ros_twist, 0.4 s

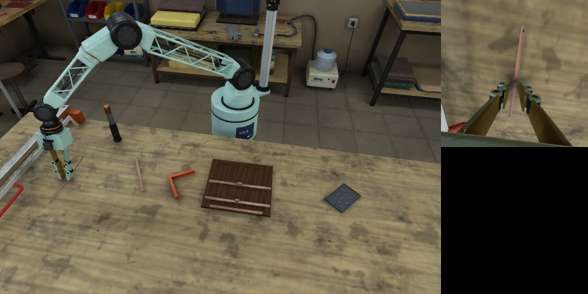R 94 -993 32, 20 -14 -97, 59 80 0, 27. Base. Camera 1259 -735 1120, -64 32 -70, 45 89 0

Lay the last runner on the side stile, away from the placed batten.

twist: {linear: {x: -0.001, y: 0.001, z: -0.001}, angular: {x: 0.00, y: 0.00, z: 0.00}}
gripper: {position: 0.000}
cmd_vel: {linear: {x: 0.000, y: 0.000}, angular: {z: 0.000}}
